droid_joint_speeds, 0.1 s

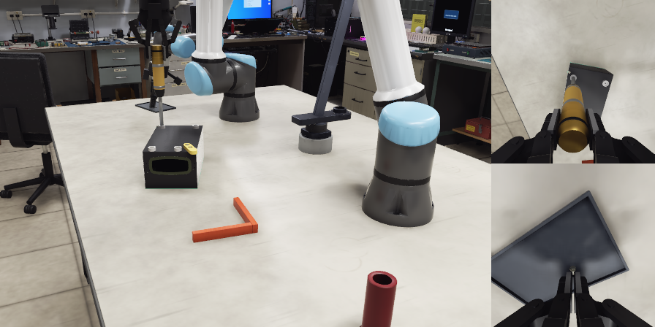R joints -74 -3 152 156 78 -60, 321 -662 31, 22 -5 -97, 23 97 0, 2. L joints 41 18 75 93 90 -63, 441 -91 303, 0 0 -100, -97 25 0, 30. Camera 755 1112 471, -40 -84 -36, -91 42 1

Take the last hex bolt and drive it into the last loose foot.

[0.06, -0.17, -0.02, -0.18, 0.01, 0.06, 1.00, 0.00, 0.00, 0.00, 0.00, 0.00, 0.00, 1.00]
